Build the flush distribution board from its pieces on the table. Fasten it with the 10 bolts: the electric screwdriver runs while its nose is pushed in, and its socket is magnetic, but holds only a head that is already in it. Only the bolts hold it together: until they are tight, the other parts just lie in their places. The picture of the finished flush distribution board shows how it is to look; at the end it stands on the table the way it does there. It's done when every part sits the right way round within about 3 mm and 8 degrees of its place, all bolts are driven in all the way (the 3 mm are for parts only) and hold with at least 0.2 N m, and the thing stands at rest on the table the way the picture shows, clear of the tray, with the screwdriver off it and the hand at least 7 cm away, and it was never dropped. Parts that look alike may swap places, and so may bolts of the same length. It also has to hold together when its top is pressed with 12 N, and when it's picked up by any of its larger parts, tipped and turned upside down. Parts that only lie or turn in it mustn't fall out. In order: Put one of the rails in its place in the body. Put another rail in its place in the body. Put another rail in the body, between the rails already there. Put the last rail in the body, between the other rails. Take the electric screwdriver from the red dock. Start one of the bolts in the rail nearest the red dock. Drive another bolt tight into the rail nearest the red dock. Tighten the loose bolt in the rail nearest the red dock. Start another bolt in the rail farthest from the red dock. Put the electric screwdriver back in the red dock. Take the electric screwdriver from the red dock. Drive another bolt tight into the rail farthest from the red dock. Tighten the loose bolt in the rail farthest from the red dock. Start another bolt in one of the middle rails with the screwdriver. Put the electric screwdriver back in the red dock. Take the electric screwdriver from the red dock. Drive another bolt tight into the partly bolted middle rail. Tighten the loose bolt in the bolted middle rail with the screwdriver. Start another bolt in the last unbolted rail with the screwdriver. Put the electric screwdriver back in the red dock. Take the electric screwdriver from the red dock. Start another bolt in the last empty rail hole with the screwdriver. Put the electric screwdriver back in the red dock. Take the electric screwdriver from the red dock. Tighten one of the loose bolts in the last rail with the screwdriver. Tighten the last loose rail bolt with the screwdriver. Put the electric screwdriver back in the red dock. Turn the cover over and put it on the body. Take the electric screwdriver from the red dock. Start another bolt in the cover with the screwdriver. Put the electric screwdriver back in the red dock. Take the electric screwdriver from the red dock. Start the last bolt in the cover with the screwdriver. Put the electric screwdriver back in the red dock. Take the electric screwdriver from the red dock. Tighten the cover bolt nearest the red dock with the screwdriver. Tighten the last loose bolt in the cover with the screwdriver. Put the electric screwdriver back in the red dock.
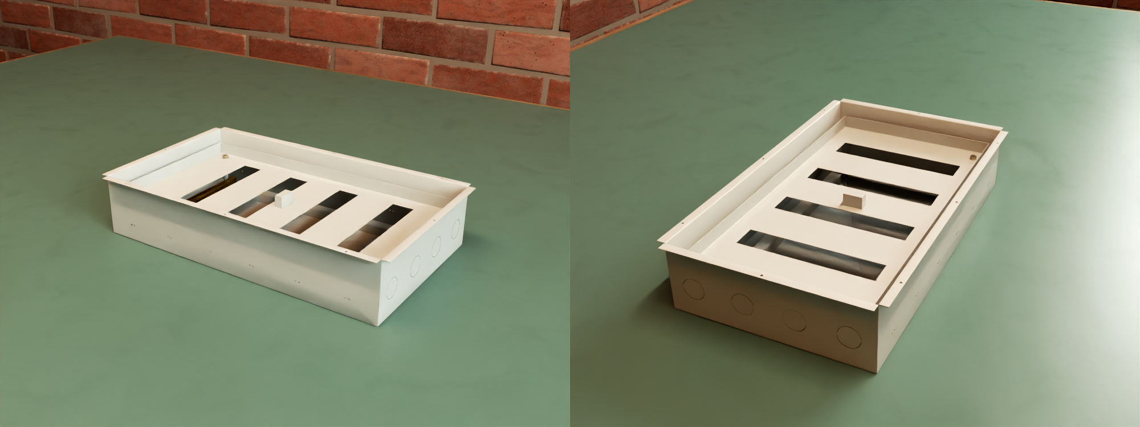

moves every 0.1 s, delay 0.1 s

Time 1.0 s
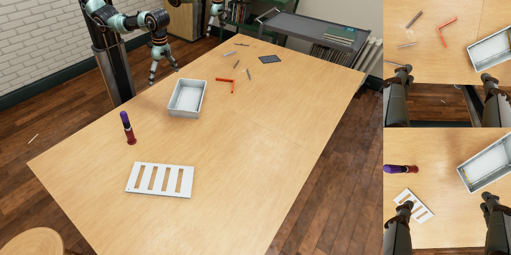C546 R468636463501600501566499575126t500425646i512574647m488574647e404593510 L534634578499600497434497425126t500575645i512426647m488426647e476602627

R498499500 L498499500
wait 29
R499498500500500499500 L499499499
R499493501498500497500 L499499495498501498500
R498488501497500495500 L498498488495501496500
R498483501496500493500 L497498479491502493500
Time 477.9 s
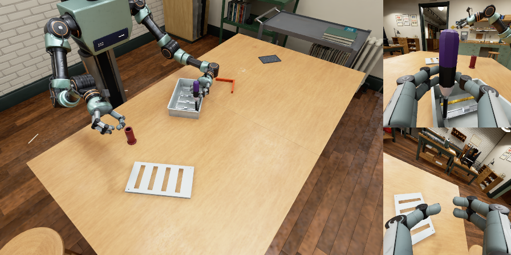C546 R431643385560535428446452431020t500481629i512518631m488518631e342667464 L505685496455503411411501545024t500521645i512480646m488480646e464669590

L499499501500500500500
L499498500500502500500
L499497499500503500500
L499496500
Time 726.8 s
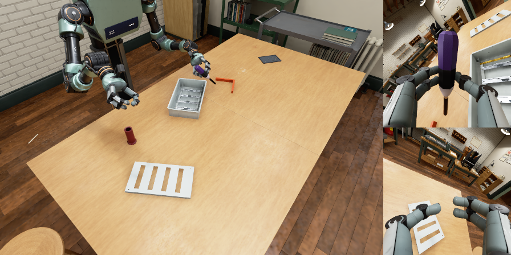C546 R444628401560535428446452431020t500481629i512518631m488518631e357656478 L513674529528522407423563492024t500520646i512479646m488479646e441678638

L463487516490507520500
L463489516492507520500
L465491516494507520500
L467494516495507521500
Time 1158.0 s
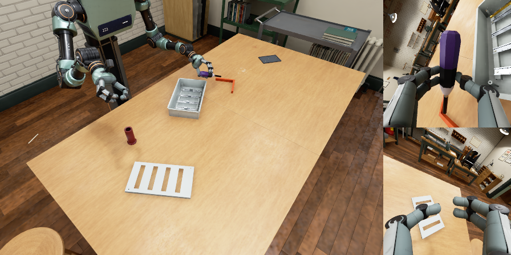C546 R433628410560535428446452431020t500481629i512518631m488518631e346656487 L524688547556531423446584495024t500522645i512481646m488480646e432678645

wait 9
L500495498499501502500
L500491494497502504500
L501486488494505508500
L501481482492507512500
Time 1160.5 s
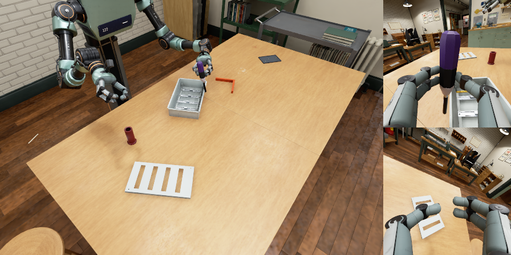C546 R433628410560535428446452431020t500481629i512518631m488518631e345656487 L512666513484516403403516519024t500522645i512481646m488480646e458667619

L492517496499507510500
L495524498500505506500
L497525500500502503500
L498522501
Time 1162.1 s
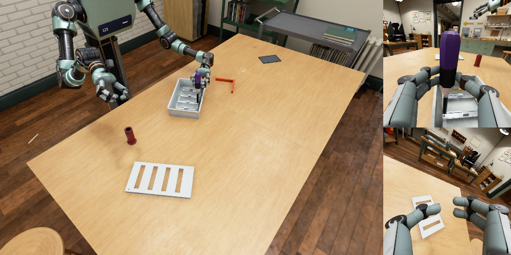C546 R433628410560535428446452431020t500481629i512518631m488518631e345656487 L508681510470509405405500530024t500522645i512481646m488480646e460664612

hold
hold
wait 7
L499499501
hold
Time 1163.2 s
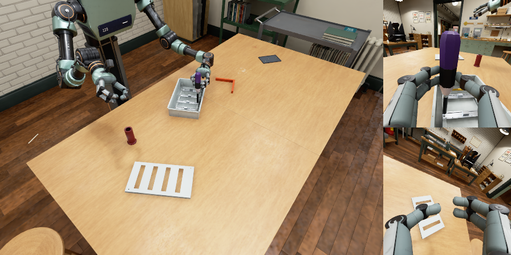C546 R433628410560535428446452431020t500481629i512518631m488518631e345656487 L508681510470509405405500530024t500522645i512481646m488480646e460664612

hold
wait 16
L500500502501500500500
L501501502
L500501501
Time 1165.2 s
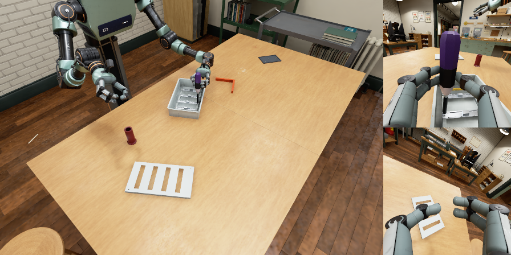C546 R433628410560535428446452431020t500481629i512518631m488518631e345656487 L508682511470510405405500530024t500522645i512481646m488480646e460664612

L499501501
L499501501
hold
hold
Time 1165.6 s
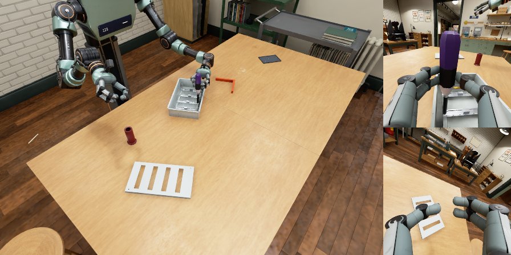C546 R433628410560535428446452431020t500481629i512518631m488518631e345656487 L508683511470510405405499530024t500522645i512481646m488480646e461663612

hold
hold
hold
hold
hold
hold
hold
hold
hold
hold
hold
hold
hold
hold
hold
hold
hold
Lm500517493
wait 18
L499499502
L499500502
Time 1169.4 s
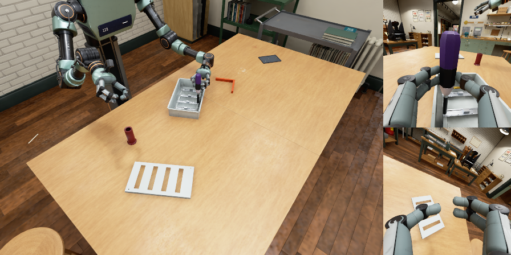C546 R433628410560535428446452431020t500481629i512518631m488518631e345656487 L508683511470510405405499530024t500522645i512481646m488480646e461663612

L499501501
L499500501
L499501501
hold
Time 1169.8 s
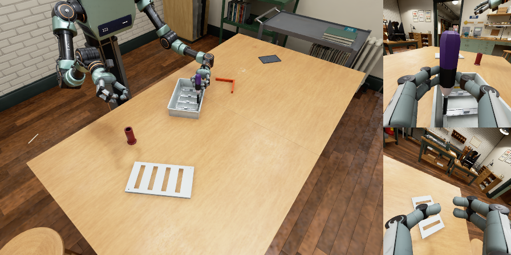C546 R432628410560535428446452431020t500481629i512518631m488518631e345656487 L508684511470510405405500530024t500522645i512481646m488480646e461663612

hold
Lm500517494
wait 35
Li500517494
L500500502
L499499502
L499498501
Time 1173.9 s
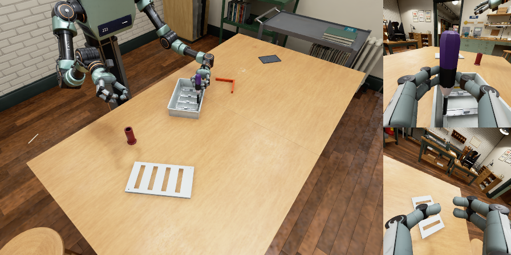C546 R432628410560535428446452431020t500481629i512518631m488518631e345656487 L508684511470510405405500530024t500522645i512480646m488480646e461663612

L499497501i500518493
hold
hold
hold
hold
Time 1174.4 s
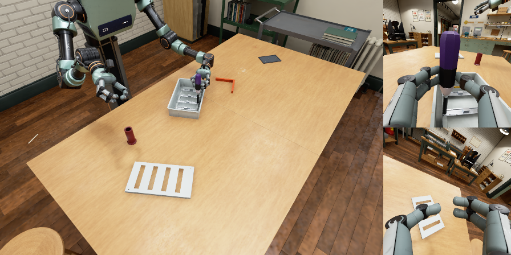C546 R433628410560535428446452431020t500481629i512518631m488518631e345656487 L508684511470510405405499530024t500522645i512480646m488480646e461664612

L500497501
hold
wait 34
L498498500
hold
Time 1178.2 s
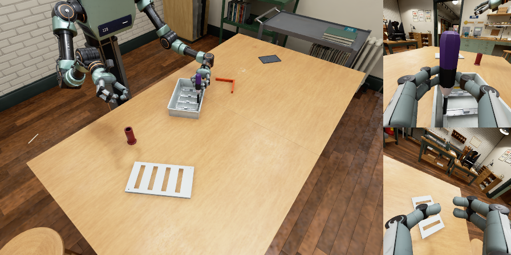C546 R433628410560535428446452431020t500481629i512518631m488518631e345656487 L508683511470510405405499530024t500522645i512480646m488480646e461663612

hold
L499499501
L499500501
L499500500
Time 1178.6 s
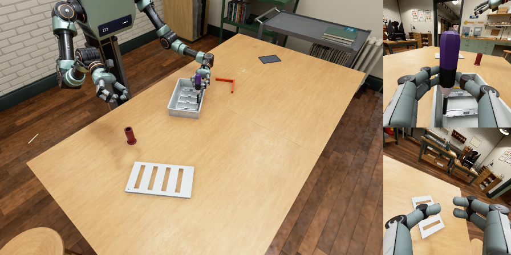C546 R433628410560535428446452431020t500481629i512518631m488518631e345656487 L508684510470510405405499530024t500522645i512480646m488480646e460663612

L499500501
hold
hold
L500500501
hold
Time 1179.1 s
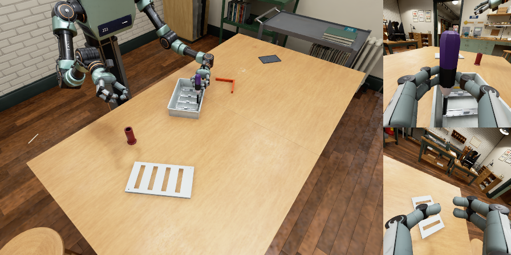C546 R432628410560535428446452431020t500481629i512518631m488518631e345656487 L508684510470510405405500530024t500522645i512480646m488480646e461663612

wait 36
L499501501
L499502501
L499503501
L499505501
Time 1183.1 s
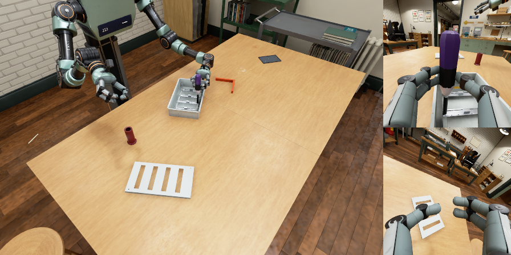C546 R432628410560535428446452431020t500481629i512518631m488518631e345656487 L508684510470510405405500530024t500522645i512480646m488480646e461663611

hold
L500504502
hold
hold
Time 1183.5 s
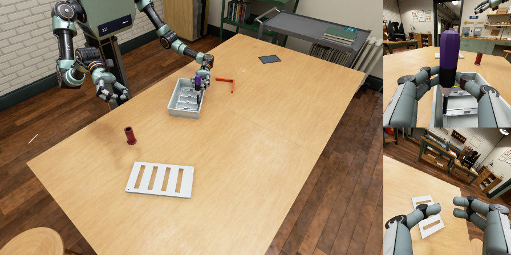C546 R432628410560535428446452431020t500481629i512518631m488518631e345656487 L508685510470510405405500530024t500522645i512480646m488480646e461663611

hold
hold
hold
hold
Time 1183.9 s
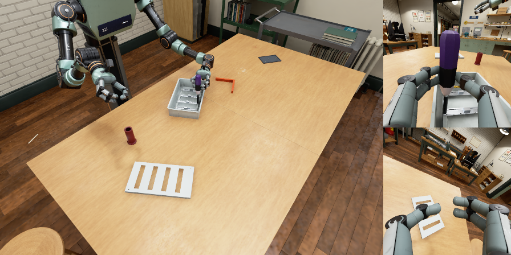C546 R432628410560535428446452431020t500481629i512518631m488518631e346656488 L508685510470510405405500530024t500522645i512480646m488480646e461663611

hold
hold
L499503501
hold
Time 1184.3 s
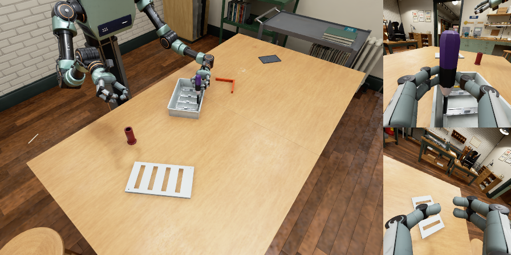C546 R432628410560535428446452431020t500481629i512518631m488518631e346656487 L508685510470510405405500530024t500522645i512480646m488480646e461663611

hold
hold
hold
L500500501
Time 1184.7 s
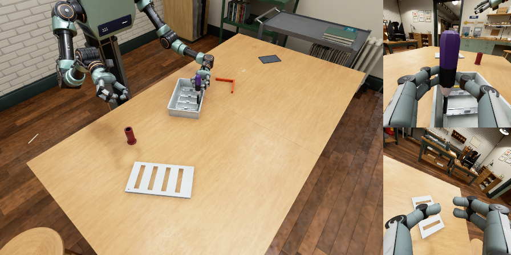C546 R432628410560535428446452431020t500481629i512518631m488518631e346656487 L508685510470510405405500530024t500522645i512480646m488480646e461663611

L499498501
L499497501
Lm500518493
hold
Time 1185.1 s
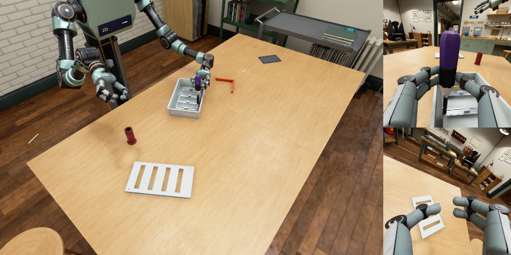C546 R433628410560535428446452431020t500481629i512518631m488518631e346656487 L508685510470510405405499530024t500522645i512480646m488480646e461663611

L499498501
hold
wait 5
L499499501500498500500
L499499501500496500500
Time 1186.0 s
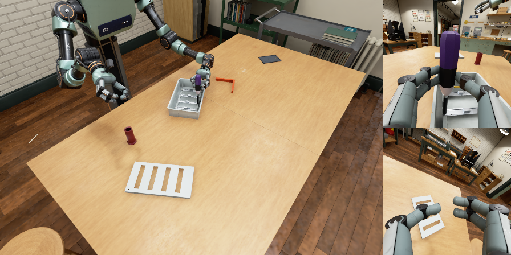C546 R433628410560535428446452431020t500481629i512518631m488518631e345656487 L508685510470510405405499530024t500522645i512480646m488480646e461663611

L498499502500496500500
hold
hold
L500498500500502500500
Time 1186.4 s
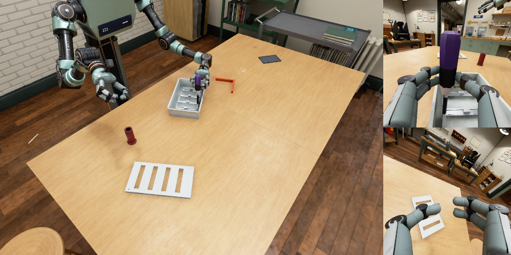C546 R432628410560535428446452431020t500481629i512518631m488518631e345656487 L508685511474511404403499526024t500522645i512480646m488480646e458665613

L500498500500503500500
L500497500
L499496501500501500500
L499495501
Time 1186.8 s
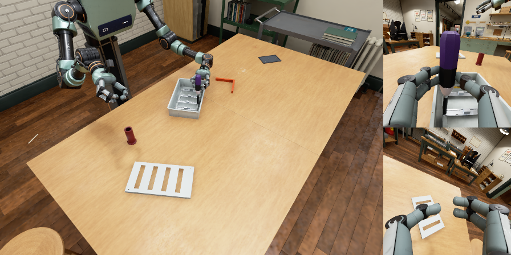C546 R433628410560535428446452431020t500481629i512518631m488518631e345656487 L508685510472511405404499528024t500522645i512480646m488480646e460664612

L499494500499501500500
L499494500
hold
hold
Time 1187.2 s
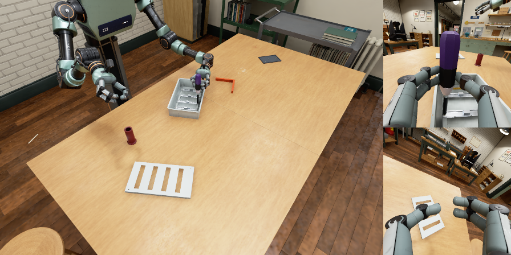C546 R433628410560535428446452431020t500481629i512518631m488518631e345656487 L508683510471510405404499529024t500522645i512480646m488480646e460664612

hold
hold
hold
hold
hold
hold
hold
hold
hold
hold
hold
hold
hold
hold
hold
hold
hold
hold
hold
hold
Lt500477491
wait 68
L499497501
L499495501
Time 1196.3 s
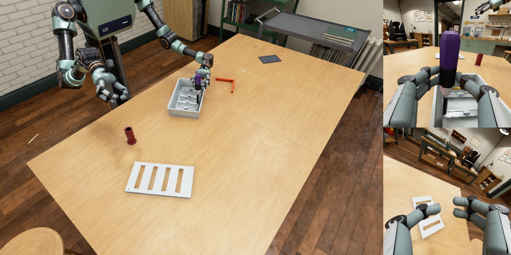C546 R433628410560535428446452431020t500481629i512518631m488518631e345656487 L508683510471510405404499529024t500522645i512480646m488480646e460664612

L500490501
L500480501500500499500
L499472500
L500466499500500499500
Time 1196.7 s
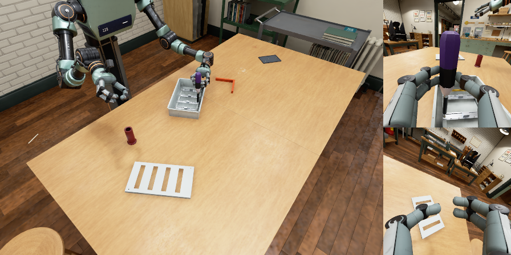C546 R433628410560535428446452431020t500481629i512518631m488518631e345656487 L508679510471511405404500529024t500522645i512480646m488480646e460664612

L501466499501501499500
L501472500
L499481502
L498490503499499501500
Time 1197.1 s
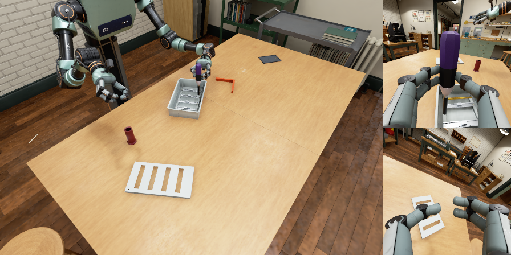C546 R433628410560535428446452431020t500481629i512518631m488518631e345656487 L508666509470512405405501530024t500522645i512480646m488480646e461663612

L498495504498499501500
hold
hold
hold
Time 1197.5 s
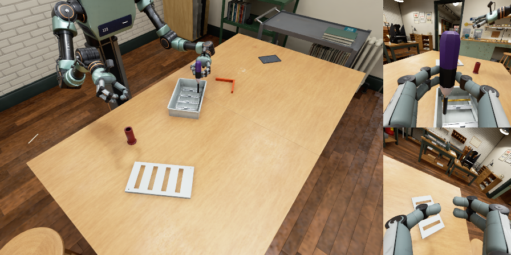C546 R433628410560535428446452431020t500481629i512518631m488518631e345656487 L508664510471510405404500529024t500522645i512480646m488480646e461664614

hold
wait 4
B500499500
B500493500
B500483500
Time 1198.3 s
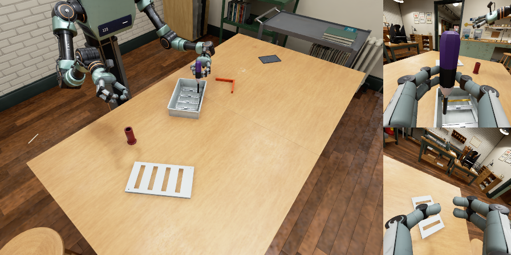C546 R432628410560535428446452431020t500481629i512518631m488518631e345656487 L508664510471510405404500529024t500522645i512480646m488480646e461664614

B500472500
B500463500
L496497498 B500454500
B500446500
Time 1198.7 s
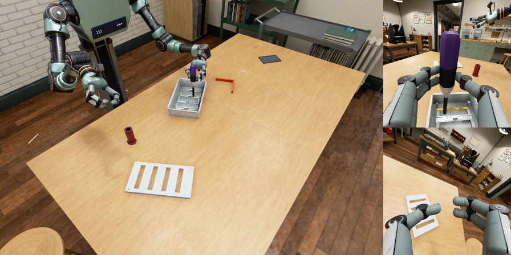C546 R424628400560535428446452431020t500481629i512518631m488518631e338656479 L499664500471510405404500529024t500522645i512480646m488480646e453664605

B500440500
B500437500
B500434500
B500434500
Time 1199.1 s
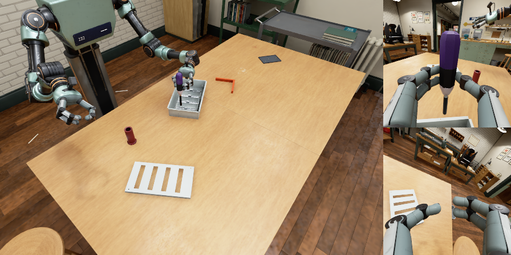C546 R406628380560535428446452431020t500481629i512518631m488518631e321656460 L482664480471510405404500529024t500522645i512480646m488480646e437664586

B500434500
B500438500
B501442500
B501447500
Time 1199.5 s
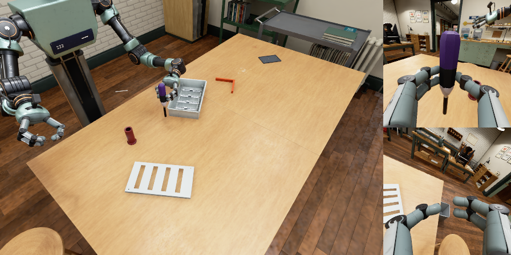C546 R387628358560535428446452431020t500481629i512518631m488518631e303656438 L463664458471510405404500529024t500522645i512480646m488480646e418664564

B500454501
B499464501
B500473500
B500483500
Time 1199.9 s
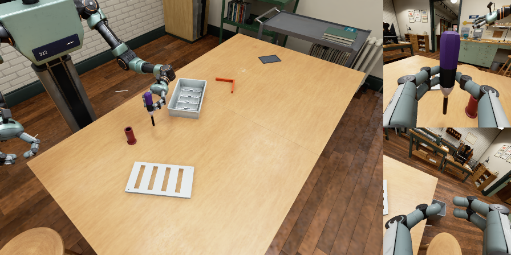C546 R375629343560535428446452431020t500481629i512518631m488518631e289656422 L450664444471511405404500529024t500522645i512480646m488480646e404664549

hold
hold
hold
hold
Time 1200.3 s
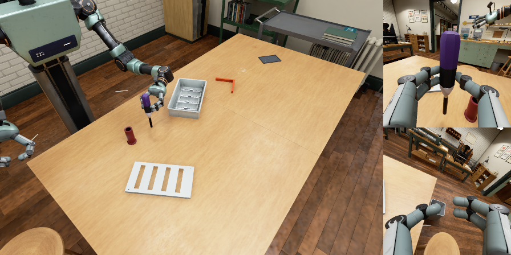C546 R374628342560535428446452431020t500481629i512518631m488518631e287656419 L449664442471510405404500529024t500522645i512480646m488480646e402664546

hold
hold
hold
hold
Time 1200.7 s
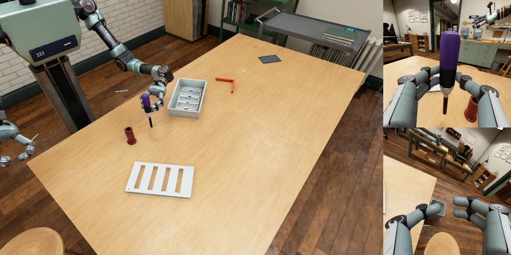C546 R374628342560535428446452431020t500481629i512518631m488518631e287656419 L449664442471510405404500529024t500522645i512480646m488480646e402664546

hold
hold
hold
hold
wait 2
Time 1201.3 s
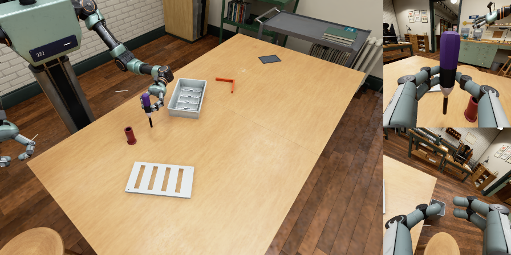C546 R374628342560535428446452431020t500481629i512518631m488518631e287656419 L449664442471510405404500529024t500522645i512480646m488480646e402664546

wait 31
L496497500500501501500
L491494499500502502500
L483488498499504501500
L475482497498506500500
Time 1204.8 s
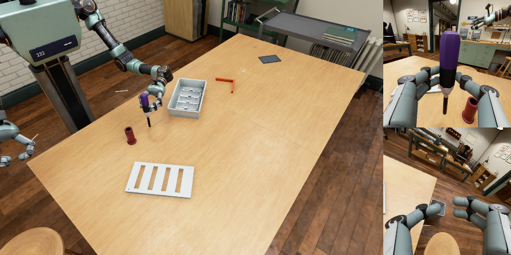C546 R374628342560535428446452431020t500481629i512518631m488518631e287656419 L447662442469510406405498531024t500522645i512480646m488480646e401664545

L469480496497509499500
L463480496497512498500
L462487497498512498500
L465496498500511499500
